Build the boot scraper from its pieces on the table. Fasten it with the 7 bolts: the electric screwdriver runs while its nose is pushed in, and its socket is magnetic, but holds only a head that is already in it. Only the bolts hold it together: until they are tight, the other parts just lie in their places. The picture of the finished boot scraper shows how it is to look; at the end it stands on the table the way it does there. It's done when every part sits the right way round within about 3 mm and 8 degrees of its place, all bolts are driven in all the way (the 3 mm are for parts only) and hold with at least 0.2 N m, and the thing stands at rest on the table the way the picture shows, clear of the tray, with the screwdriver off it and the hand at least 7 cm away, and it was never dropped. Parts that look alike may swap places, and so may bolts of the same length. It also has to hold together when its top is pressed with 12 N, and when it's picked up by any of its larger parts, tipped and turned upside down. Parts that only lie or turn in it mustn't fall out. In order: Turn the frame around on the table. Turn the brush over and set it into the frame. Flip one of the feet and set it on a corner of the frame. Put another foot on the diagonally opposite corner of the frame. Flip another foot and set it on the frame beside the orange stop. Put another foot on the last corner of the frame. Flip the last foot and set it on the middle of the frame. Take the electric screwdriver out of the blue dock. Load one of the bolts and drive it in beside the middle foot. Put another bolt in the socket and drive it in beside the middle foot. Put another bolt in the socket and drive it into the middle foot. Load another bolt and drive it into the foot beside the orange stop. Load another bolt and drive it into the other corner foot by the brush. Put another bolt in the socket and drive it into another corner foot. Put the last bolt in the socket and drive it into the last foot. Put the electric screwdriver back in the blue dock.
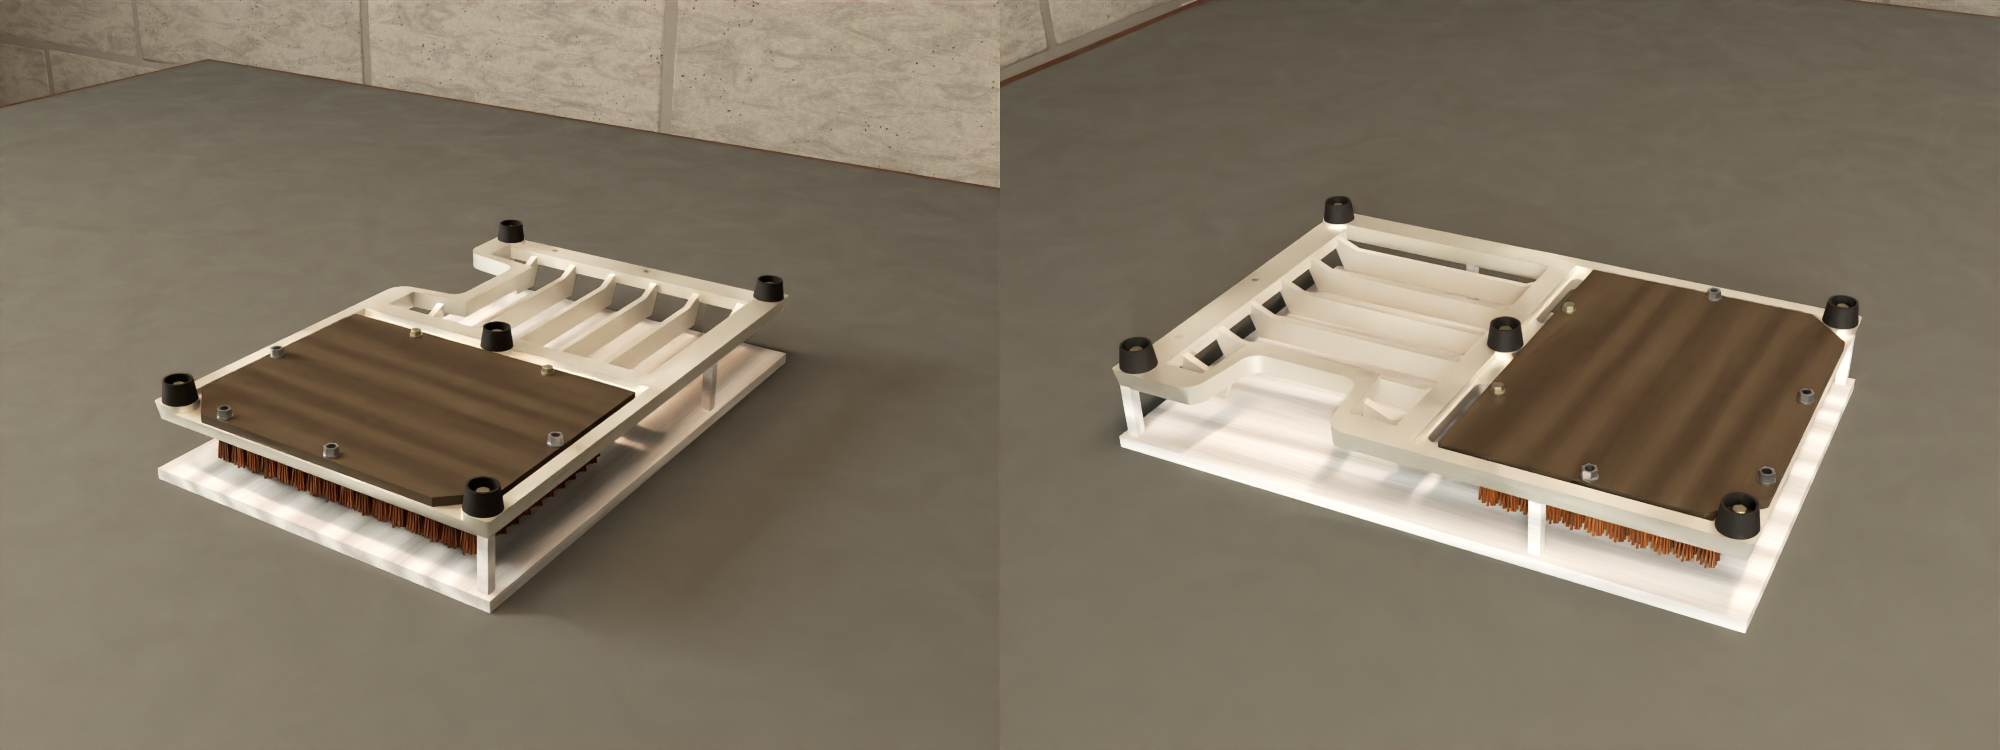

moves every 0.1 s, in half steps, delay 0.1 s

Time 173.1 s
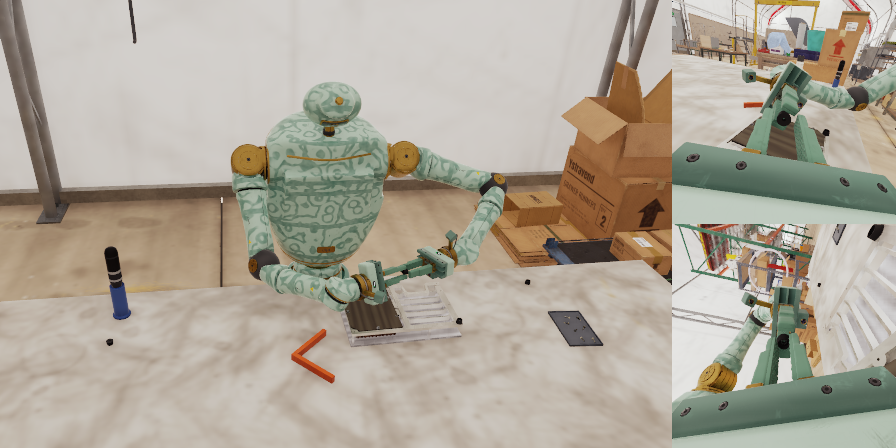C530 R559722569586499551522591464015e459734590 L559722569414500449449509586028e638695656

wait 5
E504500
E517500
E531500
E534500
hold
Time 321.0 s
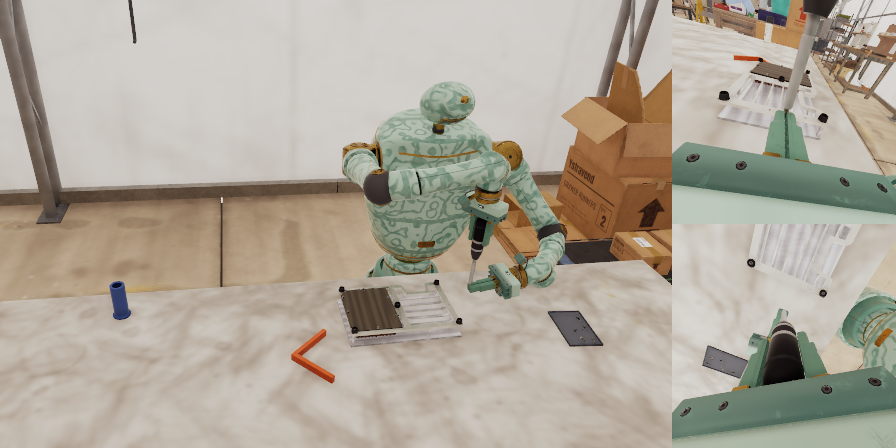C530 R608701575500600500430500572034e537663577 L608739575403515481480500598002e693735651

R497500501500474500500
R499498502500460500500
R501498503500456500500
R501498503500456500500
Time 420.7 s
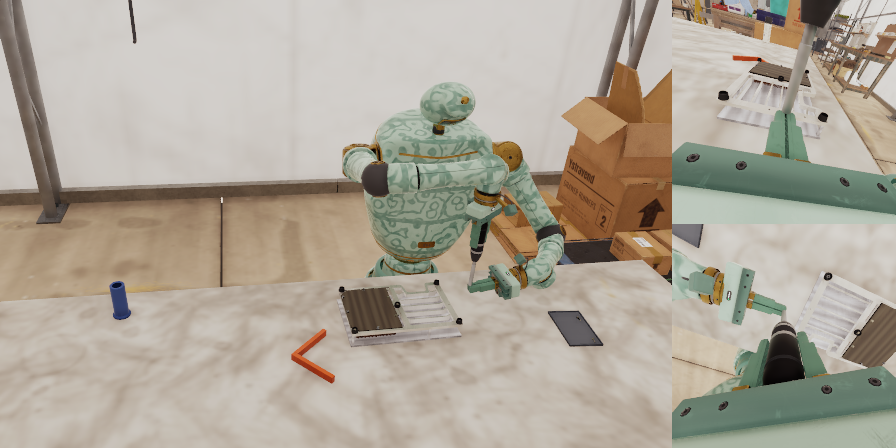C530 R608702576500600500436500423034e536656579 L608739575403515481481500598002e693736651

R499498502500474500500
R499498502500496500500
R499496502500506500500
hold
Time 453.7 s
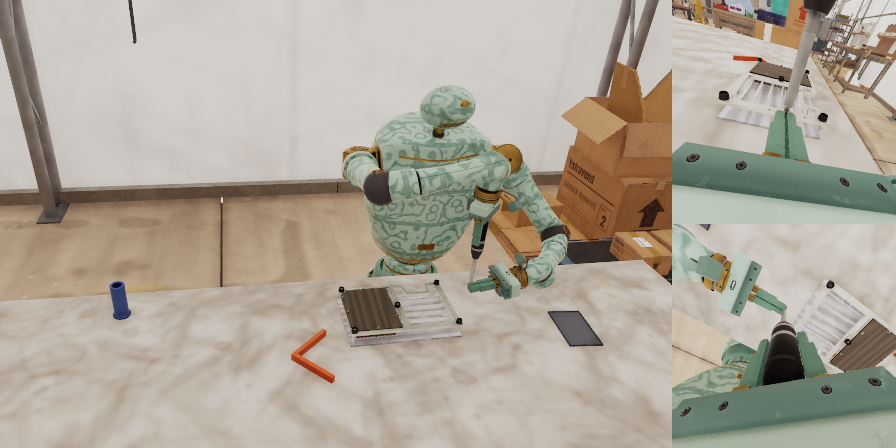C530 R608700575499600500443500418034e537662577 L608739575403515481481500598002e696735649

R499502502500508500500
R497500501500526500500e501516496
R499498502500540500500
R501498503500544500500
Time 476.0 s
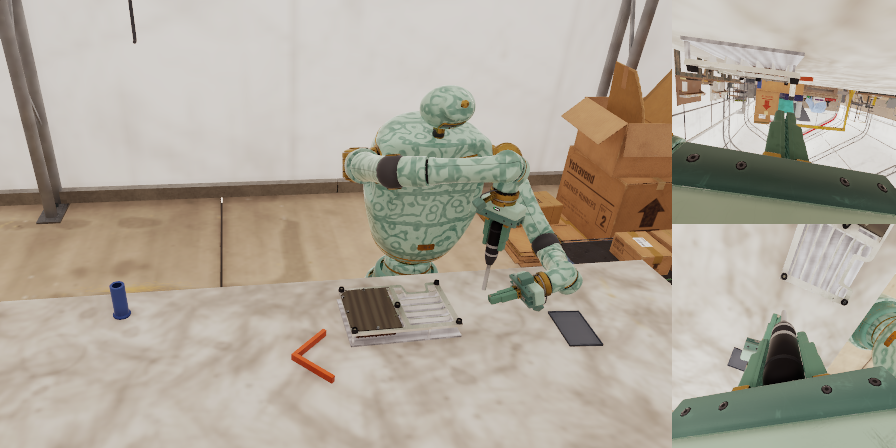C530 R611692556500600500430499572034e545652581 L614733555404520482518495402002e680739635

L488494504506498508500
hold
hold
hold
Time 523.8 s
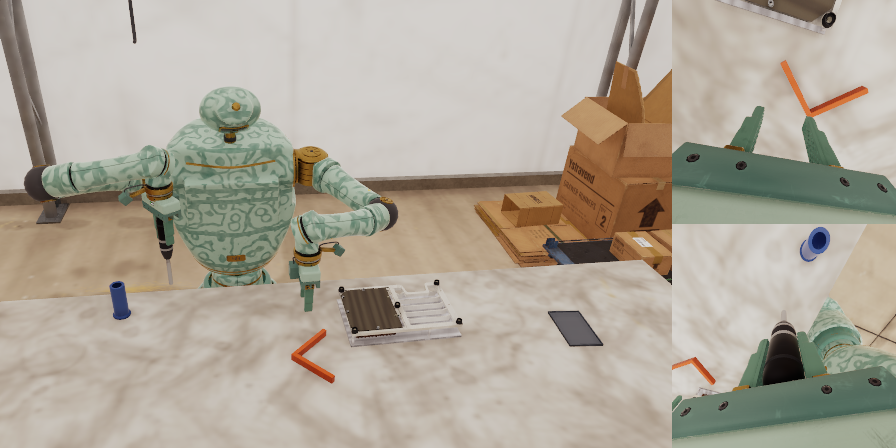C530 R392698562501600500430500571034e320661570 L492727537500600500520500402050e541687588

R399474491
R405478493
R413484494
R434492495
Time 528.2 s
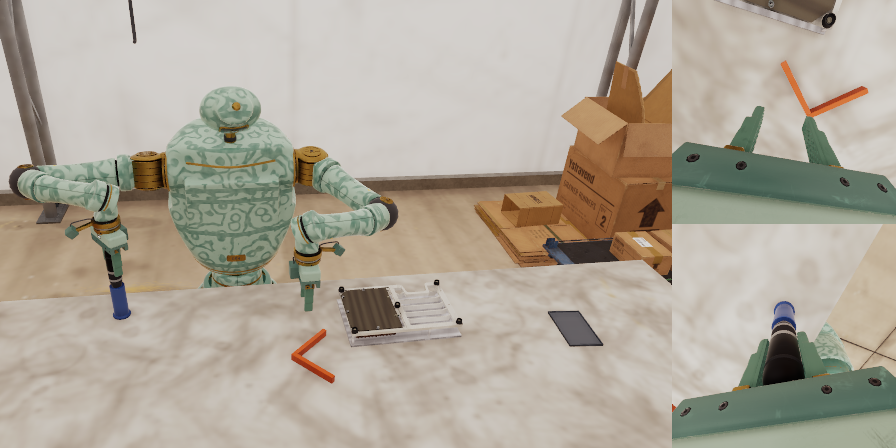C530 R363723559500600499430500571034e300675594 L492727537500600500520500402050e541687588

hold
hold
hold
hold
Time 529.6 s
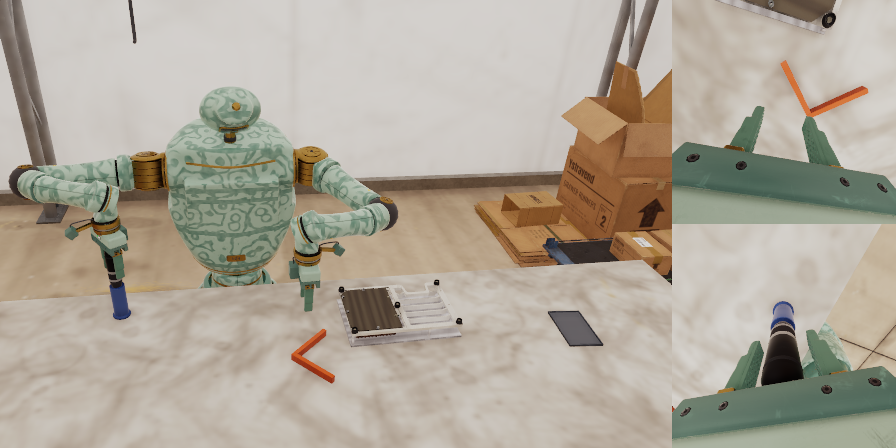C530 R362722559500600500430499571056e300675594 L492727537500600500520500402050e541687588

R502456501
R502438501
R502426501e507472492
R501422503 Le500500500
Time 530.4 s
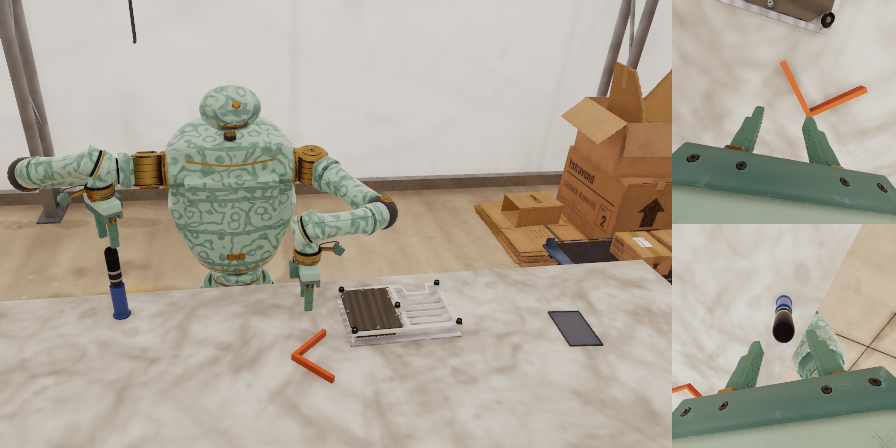C530 R363699559500600500430500571056e302668591 L492727537500600500520500402050e541687588

Re501490503
hold
hold
hold
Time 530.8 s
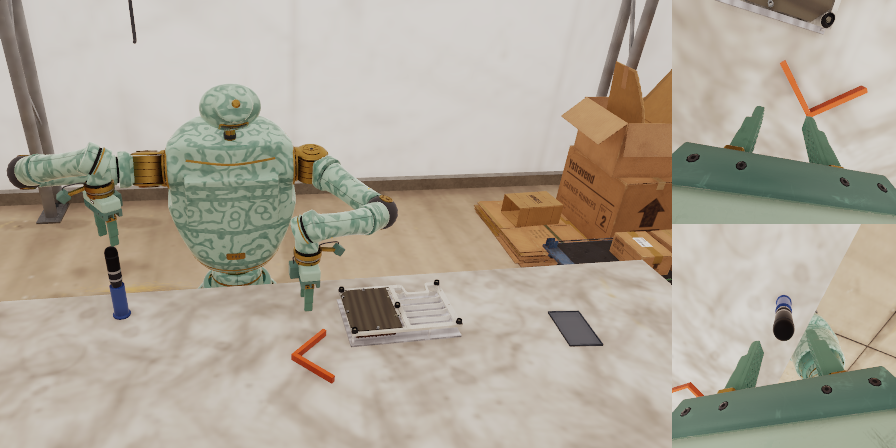C530 R363698559500600500430500571056e302667591 L492727537500600500520500402050e541687588

hold
hold
hold
hold
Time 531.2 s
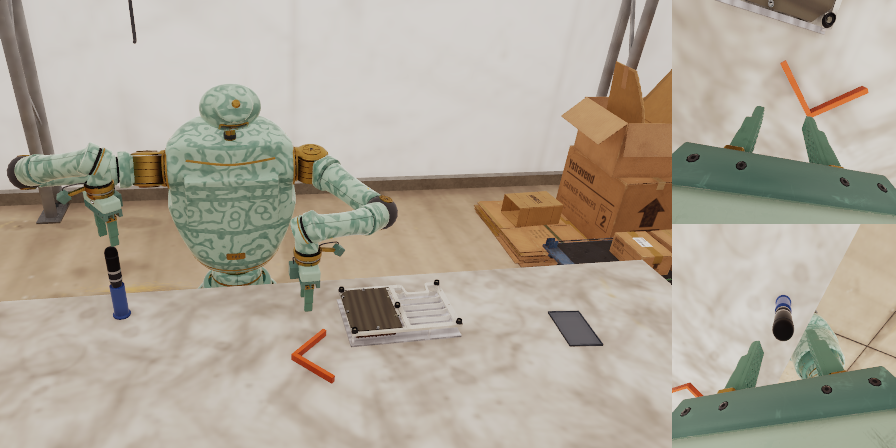C530 R363698559500600500430500571056e302667591 L492727537500600500520500402050e541687588

hold
hold
hold
hold
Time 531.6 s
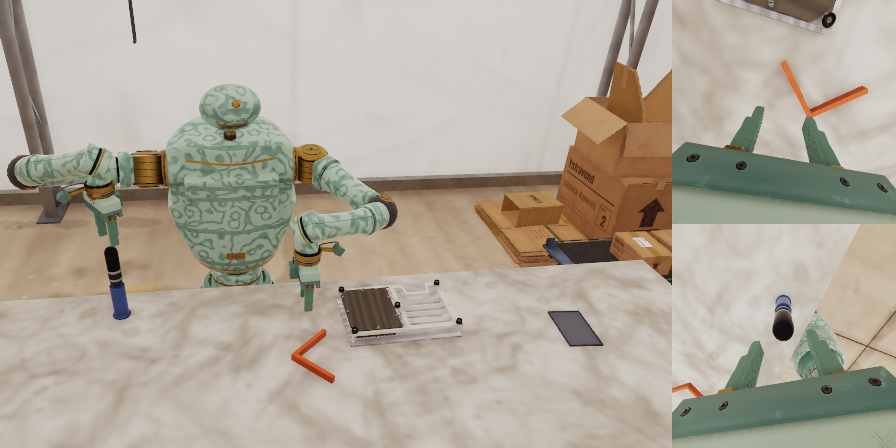C530 R363698559500600500430500571056e302667591 L492727537500600500520500402050e541687588

hold
hold
hold
hold
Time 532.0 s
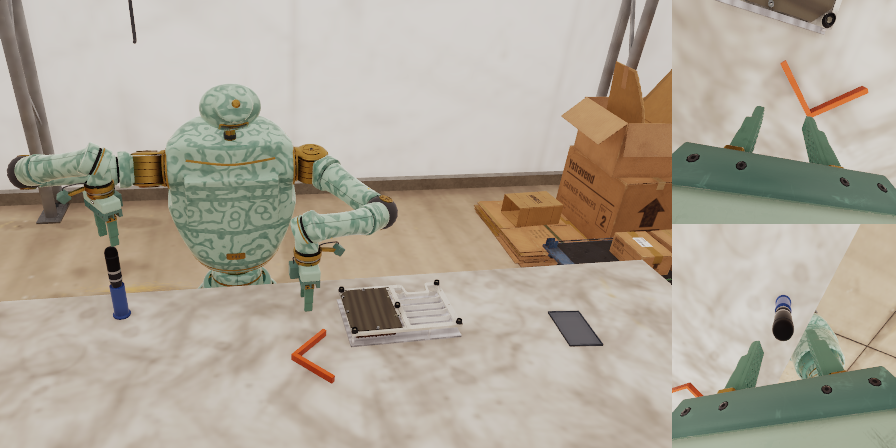C530 R362698559500600500430500571056e302667591 L492727537500600500520500402050e541687588

done
